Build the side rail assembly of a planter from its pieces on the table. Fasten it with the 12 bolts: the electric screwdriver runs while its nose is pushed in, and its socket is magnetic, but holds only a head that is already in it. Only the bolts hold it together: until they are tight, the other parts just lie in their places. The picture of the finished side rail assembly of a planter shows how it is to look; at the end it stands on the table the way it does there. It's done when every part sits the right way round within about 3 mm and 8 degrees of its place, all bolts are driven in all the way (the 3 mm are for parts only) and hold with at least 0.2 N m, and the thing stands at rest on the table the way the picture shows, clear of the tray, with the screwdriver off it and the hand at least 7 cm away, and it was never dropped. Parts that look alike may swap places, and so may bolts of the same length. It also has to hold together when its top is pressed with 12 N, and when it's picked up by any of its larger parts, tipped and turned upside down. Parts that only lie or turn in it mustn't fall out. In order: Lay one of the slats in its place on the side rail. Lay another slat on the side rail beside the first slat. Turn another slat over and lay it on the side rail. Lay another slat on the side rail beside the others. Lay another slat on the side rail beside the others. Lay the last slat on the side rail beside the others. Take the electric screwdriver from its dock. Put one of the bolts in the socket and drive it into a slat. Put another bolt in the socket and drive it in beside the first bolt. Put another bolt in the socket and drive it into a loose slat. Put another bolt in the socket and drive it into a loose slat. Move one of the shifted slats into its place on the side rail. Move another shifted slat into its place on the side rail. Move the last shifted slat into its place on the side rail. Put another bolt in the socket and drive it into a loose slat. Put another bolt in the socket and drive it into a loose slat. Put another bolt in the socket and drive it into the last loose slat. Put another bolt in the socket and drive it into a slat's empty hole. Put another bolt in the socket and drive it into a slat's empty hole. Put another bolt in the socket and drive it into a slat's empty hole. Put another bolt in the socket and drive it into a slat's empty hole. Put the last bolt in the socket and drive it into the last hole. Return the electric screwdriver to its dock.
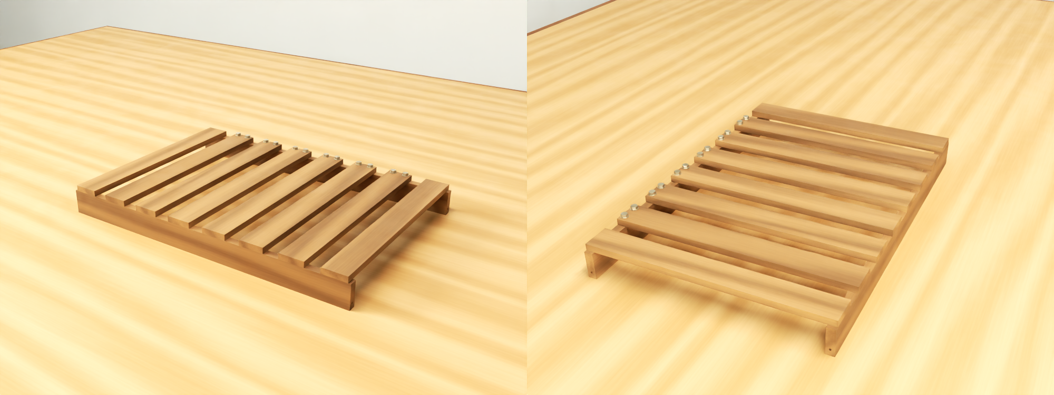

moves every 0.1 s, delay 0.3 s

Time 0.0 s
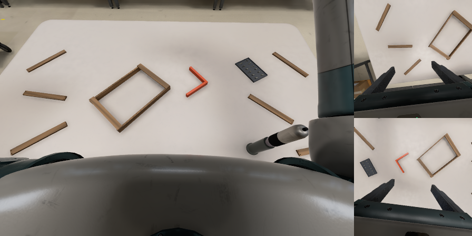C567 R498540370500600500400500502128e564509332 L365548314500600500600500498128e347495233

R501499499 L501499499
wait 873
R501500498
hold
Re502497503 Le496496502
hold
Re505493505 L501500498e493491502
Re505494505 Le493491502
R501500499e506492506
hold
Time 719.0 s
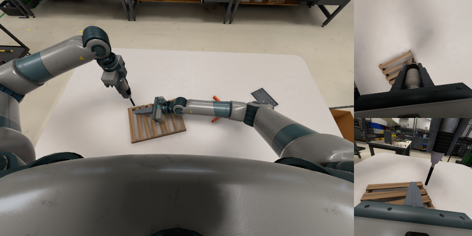C566 R437662328407536506506500600000e581621305 L434635341500600500506500600036e359578303

L505503500
L504503499
L502503499
L501502498
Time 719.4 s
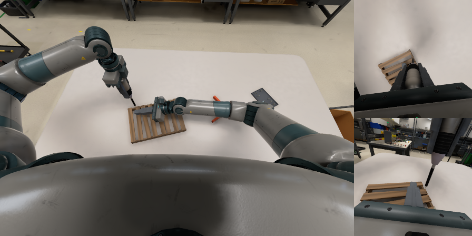C566 R437662328407536506506500600000e581621305 L435635342499600500506500600036e360579304

L501502499
L501502499
L501501499
L500500498
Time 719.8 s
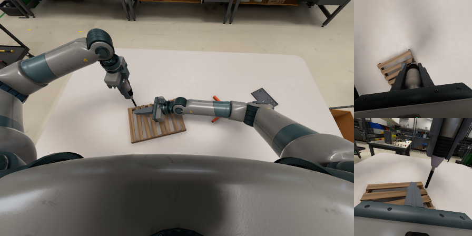C566 R437662328407536506506500600000e581621305 L435637342500600500506500600036e360580304

L499499498
hold
L498498498
hold
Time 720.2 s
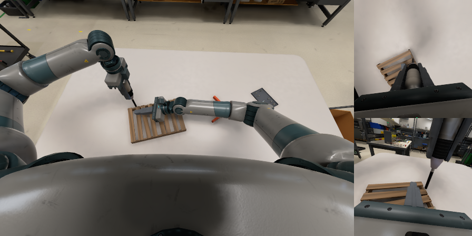C566 R437662328407536506506500600000e581621305 L435638342500600500506500600036e360580304

L498498498
hold
L498497498
hold
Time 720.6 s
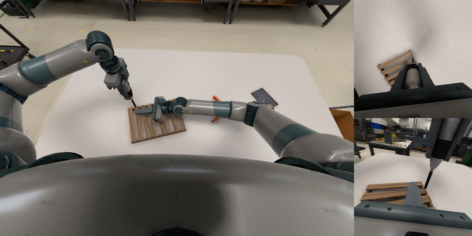C566 R437662328407536506506500600000e581621305 L434638341500600500506500600036e359580303

hold
L500498499
hold
hold
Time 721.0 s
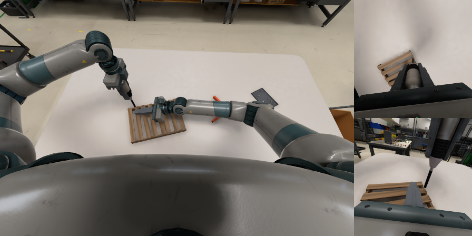C566 R437662328407536506506500600000e581621305 L434638341500600500506500600036e359580303

hold
hold
hold
hold
